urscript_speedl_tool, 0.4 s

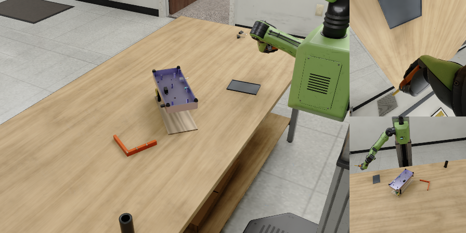R 464 756 1612, 87 27 42, -47 70 53, 19, tips 15 29 124, 23 61 125, 7 65 124, -10 43 56. Base. Camera 937, -2 58 81, 100 4 0

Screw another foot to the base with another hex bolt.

speedl(in_tool([-0.067, 0.044, -0.134, -0.29, 0.43, 0.32]), a=5)
rq_move(243)
set_thumb([0.000, 0.000, 0.000])
set_index([0.000, 0.000, 0.000])
set_middle([0.000, 0.000, 0.000])
set_ring([0.000, 0.000, 0.000])
set_base([0.000, 0.000, 0.000])
